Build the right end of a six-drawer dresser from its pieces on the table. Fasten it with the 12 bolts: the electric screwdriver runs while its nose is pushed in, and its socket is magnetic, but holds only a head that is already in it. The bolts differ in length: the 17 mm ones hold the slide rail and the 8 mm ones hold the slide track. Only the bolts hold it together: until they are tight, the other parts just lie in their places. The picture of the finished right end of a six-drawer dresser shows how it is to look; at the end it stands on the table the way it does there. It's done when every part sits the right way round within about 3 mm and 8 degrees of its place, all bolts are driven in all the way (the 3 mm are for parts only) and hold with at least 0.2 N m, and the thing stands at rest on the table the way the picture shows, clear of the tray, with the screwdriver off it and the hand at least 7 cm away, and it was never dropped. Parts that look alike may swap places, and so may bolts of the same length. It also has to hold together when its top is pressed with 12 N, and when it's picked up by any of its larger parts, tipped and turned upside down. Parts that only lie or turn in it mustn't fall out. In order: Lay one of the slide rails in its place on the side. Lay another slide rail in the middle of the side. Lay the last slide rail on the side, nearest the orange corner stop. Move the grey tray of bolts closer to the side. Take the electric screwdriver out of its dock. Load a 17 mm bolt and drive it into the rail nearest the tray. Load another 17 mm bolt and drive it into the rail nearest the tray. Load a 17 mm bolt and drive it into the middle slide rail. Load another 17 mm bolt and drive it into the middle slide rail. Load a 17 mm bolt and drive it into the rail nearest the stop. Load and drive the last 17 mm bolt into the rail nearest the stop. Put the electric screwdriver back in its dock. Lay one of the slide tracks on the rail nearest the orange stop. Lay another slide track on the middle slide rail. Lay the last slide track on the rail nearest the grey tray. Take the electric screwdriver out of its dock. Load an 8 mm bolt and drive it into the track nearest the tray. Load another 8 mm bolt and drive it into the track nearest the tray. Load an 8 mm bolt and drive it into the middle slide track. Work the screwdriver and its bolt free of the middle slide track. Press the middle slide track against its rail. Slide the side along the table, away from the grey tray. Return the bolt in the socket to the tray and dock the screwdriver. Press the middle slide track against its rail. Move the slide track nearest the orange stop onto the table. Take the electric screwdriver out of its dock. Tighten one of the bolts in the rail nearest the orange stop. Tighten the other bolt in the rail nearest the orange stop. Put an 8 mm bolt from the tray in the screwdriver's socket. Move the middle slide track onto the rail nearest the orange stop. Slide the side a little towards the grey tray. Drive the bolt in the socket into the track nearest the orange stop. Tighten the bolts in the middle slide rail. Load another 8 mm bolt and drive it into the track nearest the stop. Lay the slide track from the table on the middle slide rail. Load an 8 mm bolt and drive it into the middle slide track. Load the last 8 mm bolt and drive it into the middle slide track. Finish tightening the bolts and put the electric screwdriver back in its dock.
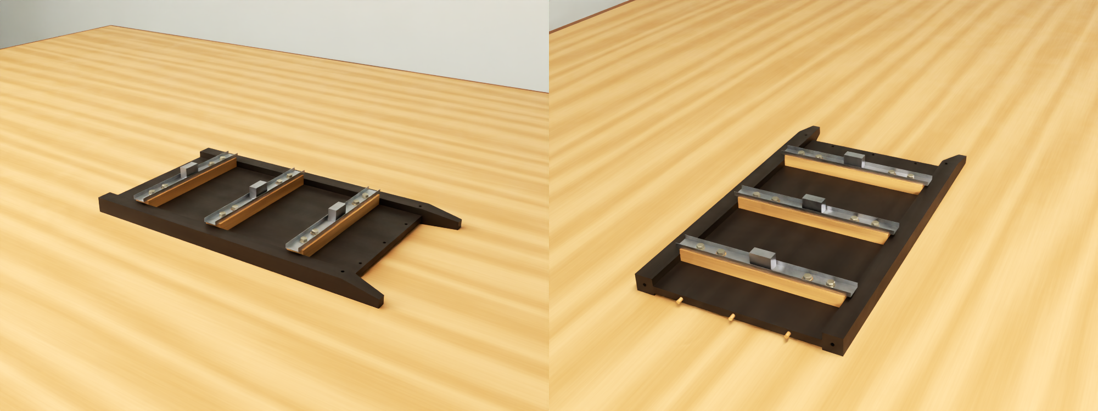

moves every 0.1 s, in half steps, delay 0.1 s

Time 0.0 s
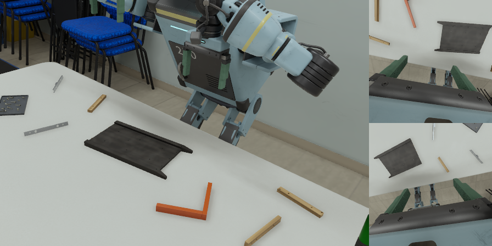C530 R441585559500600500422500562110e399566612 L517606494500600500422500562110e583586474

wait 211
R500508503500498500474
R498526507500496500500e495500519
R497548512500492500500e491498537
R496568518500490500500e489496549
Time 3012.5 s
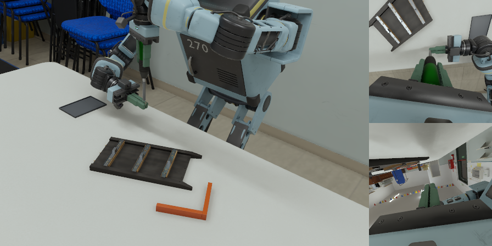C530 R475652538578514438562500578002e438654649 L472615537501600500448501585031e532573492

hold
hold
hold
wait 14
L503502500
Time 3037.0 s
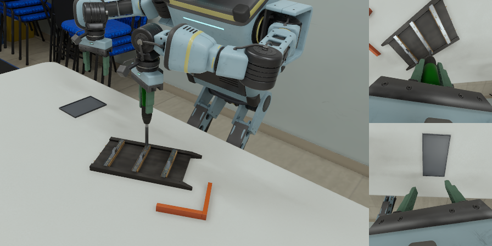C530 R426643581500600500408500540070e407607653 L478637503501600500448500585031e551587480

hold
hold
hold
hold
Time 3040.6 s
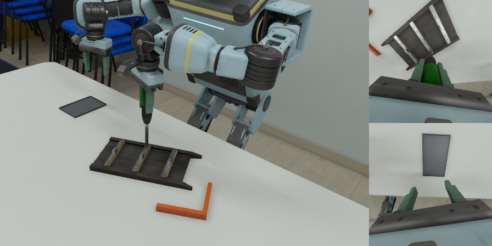C530 R426643581500600500408500540070e407607653 L478637503500600500448500585031e551587480

hold
hold
hold
hold
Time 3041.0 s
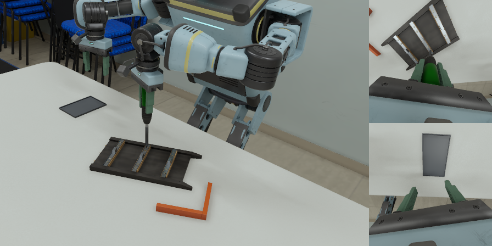C530 R426643581500600500408500540070e407607653 L478637503500600500448500585031e551587480

hold
hold
hold
hold
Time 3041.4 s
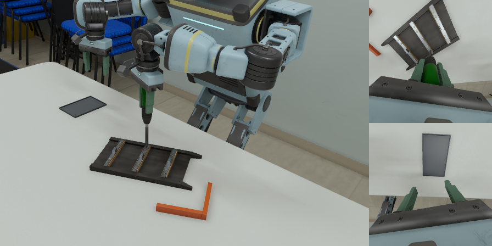C530 R426643581500600500408500540070e407607653 L478637503500600500448500585031e551587480

hold
hold
hold
hold
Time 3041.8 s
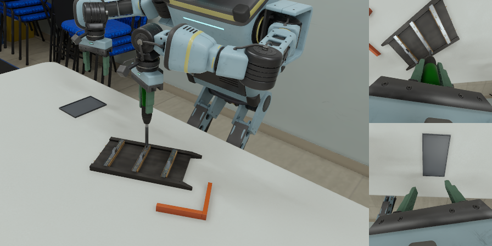C530 R426643581500600500408500540070e407607653 L478637503500600500448500585031e551587480

hold
hold
hold
hold
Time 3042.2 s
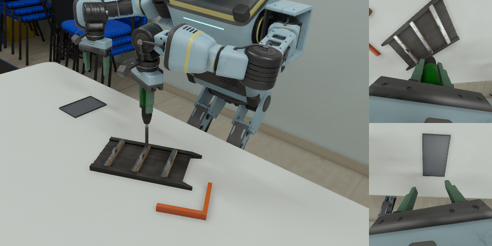C530 R426643581500600500408500540070e407607653 L478637503500600500448500585031e551587480

hold
hold
hold
hold
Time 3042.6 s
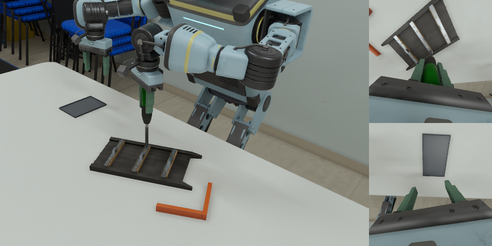C530 R426643581500600500408500540070e407607653 L478637503500600500448500585031e551587480

hold
hold
hold
hold
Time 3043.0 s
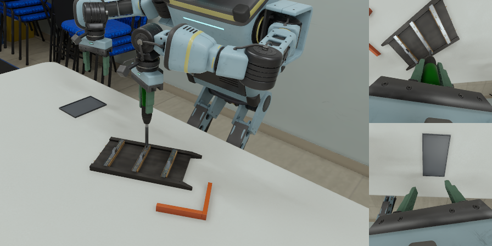C530 R426643581500600500408500540070e407607653 L478637503500600500448500585031e551587480

hold
hold
hold
hold
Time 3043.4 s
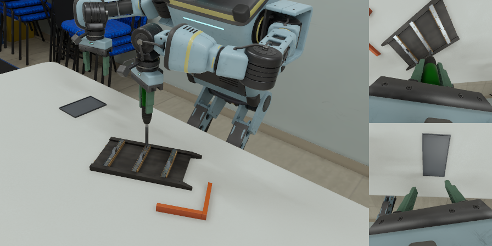C530 R426643581500600500408500540070e407607653 L478637503500600500448500585031e551587480

hold
hold
hold
hold
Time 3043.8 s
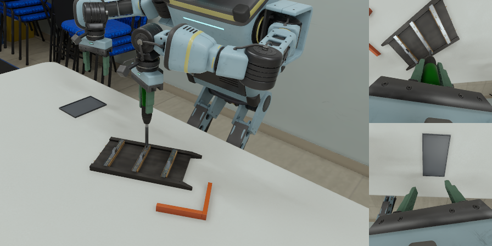C530 R426643581500600500408500540070e407607653 L478637503500600500448500585031e551587480

hold
hold
hold
hold
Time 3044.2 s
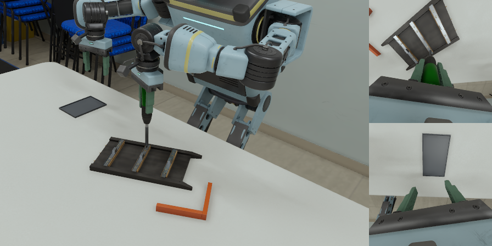C530 R426643581500600500408500540070e407607653 L478637503500600500448500585031e551587480

hold
hold
L500502500
L502500499
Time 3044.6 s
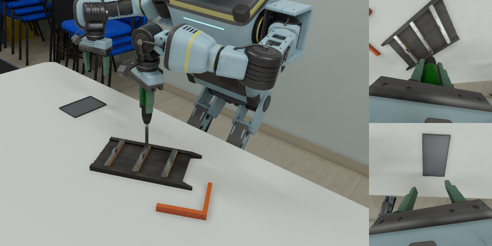C530 R426643581500600500408500540070e407607653 L478637503501600500448500585031e551587480

hold
L502498499
hold
L500498500
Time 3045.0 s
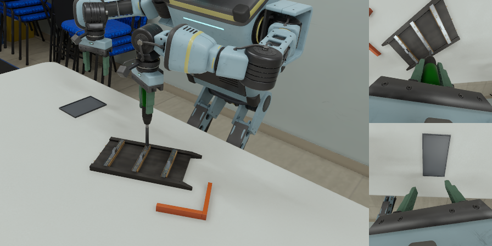C530 R426643581501600500408500540070e407607653 L478637503501600500448500585031e551587479

L502502499
hold
L500500500
hold
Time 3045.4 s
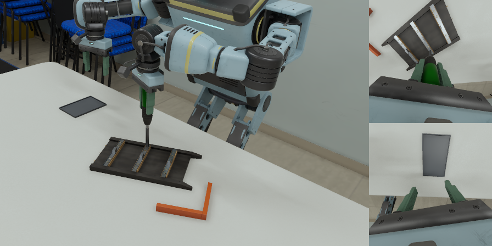C530 R426643581500600500408500540070e407607653 L478637503501600500448500585031e551588479

hold
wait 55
L500500500
L500502500
L500502500
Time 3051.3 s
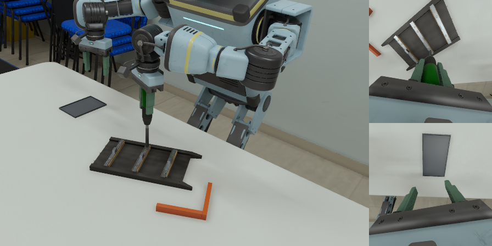C530 R426643581500600500408500540070e407607653 L478637503501600500448500585031e551588479

L500502500
L500504500
hold
hold
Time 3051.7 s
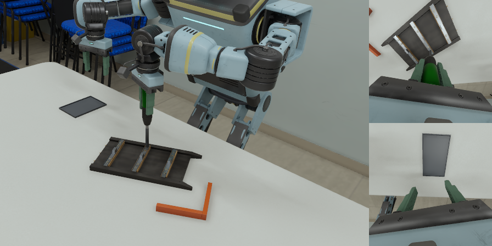C530 R426643581500600500408500540070e407607653 L478638503501600500448501585031e551588479

hold
hold
hold
hold
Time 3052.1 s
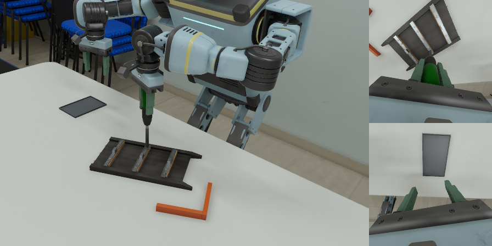C530 R426643581500600500408500540070e407607653 L478638503501600500448501585031e551588479

hold
hold
hold
hold
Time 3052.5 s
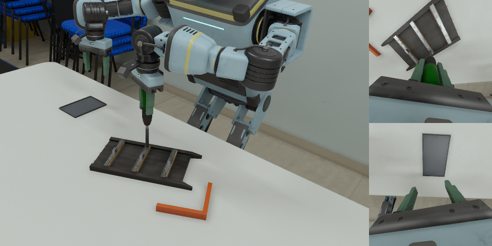C530 R426643581500600500408500540070e407607653 L478638503501600500448501585031e551588479

hold
hold
hold
hold
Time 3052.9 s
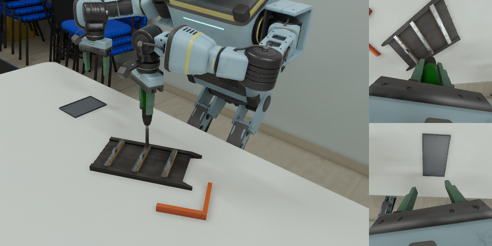C530 R426643581500600500408500540070e407607653 L478638503501600500448501585031e551588479

hold
hold
hold
hold
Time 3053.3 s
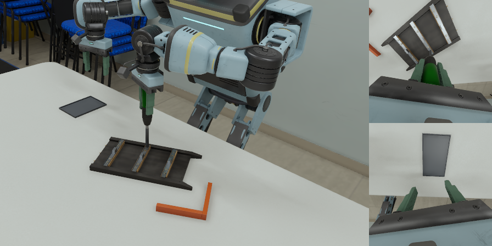C530 R426643581500600500408500540070e407607653 L478638503501600500448501585031e551588479

hold
hold
hold
hold
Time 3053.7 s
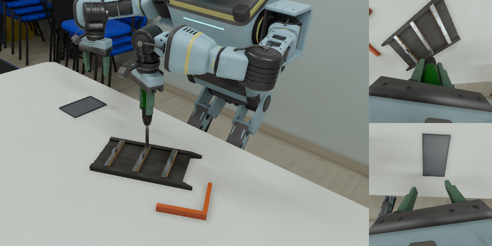C530 R426643581500600500408500540070e407607653 L478638503501600500448501585031e551588479

hold
hold
hold
hold
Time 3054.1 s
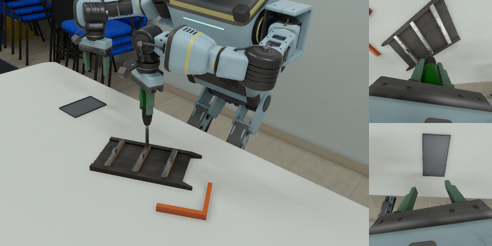C530 R426643581500600500408500540070e407607653 L478638503501600500448501585031e551588479

hold
hold
hold
hold
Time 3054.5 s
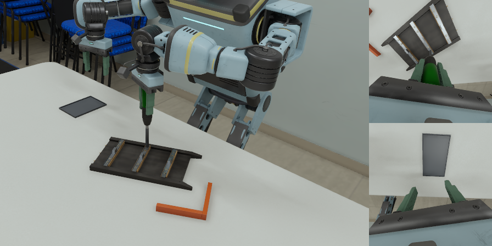C530 R426643581500600500408500540070e407607653 L478638503501600500448501585031e551588479

hold
hold
hold
hold
